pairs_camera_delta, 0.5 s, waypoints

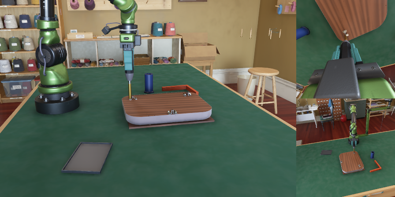R -72 -125 1023, 1 95 31, -8 31 -95, 32. Camera 375, -1 -95 -32

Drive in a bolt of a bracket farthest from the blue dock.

position x=+1 y=-19 z=-7 rotation rx=+0.0 ry=+0.0 rz=-0.1 grip=-31
